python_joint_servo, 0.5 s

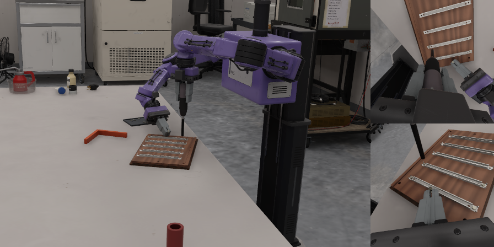R joints 55 51 100 103 -42 -56 118, 427 -40 33, -15 84 -53, 98 17 0, 3. L joints 108 34 83 116 72 105 -96, 399 61 196, 0 0 -100, 60 -80 0, 32. Torso joints 686. Base. Camera 1130 1771 667, -38 -88 -29, -92 39 4
right.servo_j([0.955, 0.898, 1.745, 1.798, -0.741, -0.969, 2.052])
right.gripper.move(0.003)
left.servo_j([1.890, 0.596, 1.447, 2.023, 1.257, 1.833, -1.672])
left.gripper.move(0.032)
torso.move(0.686)
base.move(0.000, 0.000, 0.000)

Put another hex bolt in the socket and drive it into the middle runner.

right.servo_j([0.868, 0.973, 1.917, 1.702, -0.358, -1.184, 1.866])
right.gripper.move(0.005)
left.servo_j([1.978, 0.224, 1.496, 1.584, 1.338, 1.934, -1.801])
left.gripper.move(0.022)
torso.move(0.688)
